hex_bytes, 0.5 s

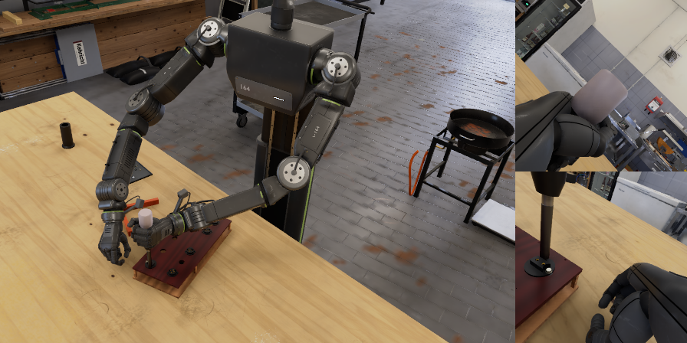R -298 1005 961, 36 93 -10, -26 0 -97, 2, tips 14 29 90, 15 51 92, 5 36 62, -9 34 55, -18 33 50. L -273 837 918, -100 -7 1, 0 11 99, 0, tips 30 -53 86, 17 -30 59, 5 -29 59, -8 -25 56, -18 -24 54. Base. Camera 1787, 4 57 82, 100 -8 0

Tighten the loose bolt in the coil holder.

8067FD7FE800800800F818008008008008008008008008008008008008008008007F5802801800800800FFF800800800800800800800800800800800800800800800800800800
